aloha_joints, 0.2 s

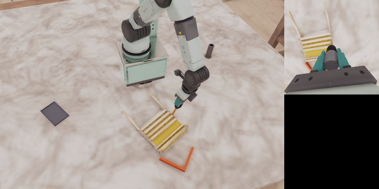R joints -16 33 1 114 -2 44 -6, 378 80 194, -19 -8 -98, -42 91 1, 36. Camera 901 -280 1010, -59 19 -78, 30 95 0
[-0.286, 0.582, 0.011, 1.989, -0.036, 0.776, -0.112, 0.38]

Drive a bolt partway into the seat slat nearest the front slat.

[-0.321, 0.635, -0.023, 1.896, -0.023, 0.879, -0.118, 0.00]
